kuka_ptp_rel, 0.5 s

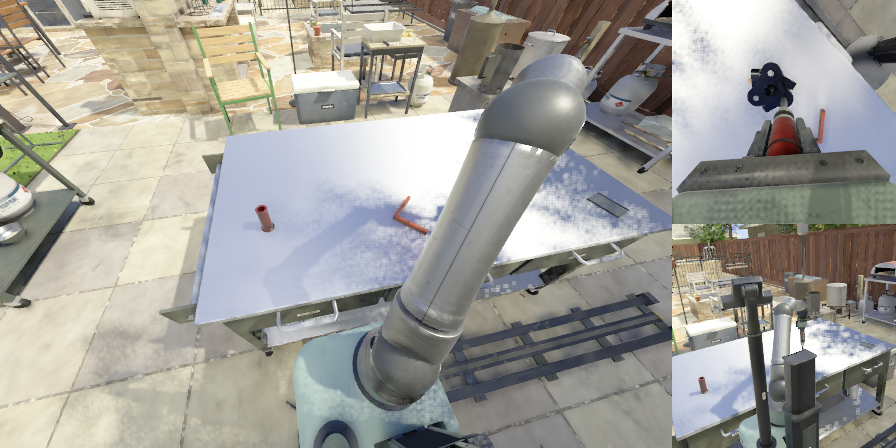R joints 39 29 -14 77 8 75 -97, 421 -428 230, 1 1 -100, -69 73 0, 34. Torso joints 408. Base. Head -13 52. Camera 5 133 653, 60 -14 -78, -23 -97 0

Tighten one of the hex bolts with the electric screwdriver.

PTP_REL {A1 -0.07, A2 0.05, A3 0.05, A4 0.56, A5 0.01, A6 -0.61, A7 0.04}
GRIP(23.6)
